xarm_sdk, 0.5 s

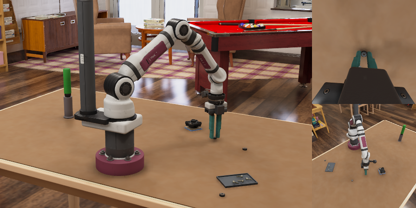R 400 -201 23, 0 0 -100, -77 64 0, 17. Camera -1351 -843 701, 85 44 -28, 46 -89 1
arm.set_servo_cartesian([400.0, -200.8, 23.4, -179.8, -0.1, -129.8])
arm.set_gripper_position(176)

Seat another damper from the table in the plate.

arm.set_servo_cartesian([432.3, -166.8, 62.6, -181.1, 3.3, -115.1])
arm.set_gripper_position(4)
